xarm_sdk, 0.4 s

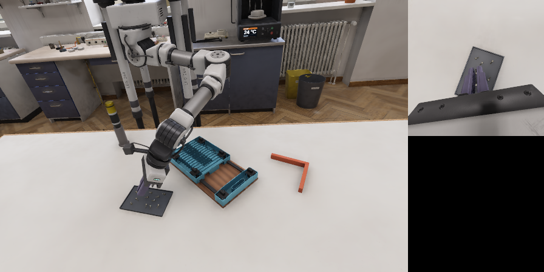R 754 80 60, 15 -53 -83, -94 -34 5, 6. Base. Camera 1190 343 573, -81 -9 -58, -6 99 -8
arm.set_servo_cartesian([754.1, 80.2, 59.7, 176.5, -33.5, -67.9])
arm.set_gripper_position(47)
base.move(0.0, 0.0, 0.0)

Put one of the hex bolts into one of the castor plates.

arm.set_servo_cartesian([724.9, 114.9, 83.4, 160.6, -26.4, -32.7])
arm.set_gripper_position(0)
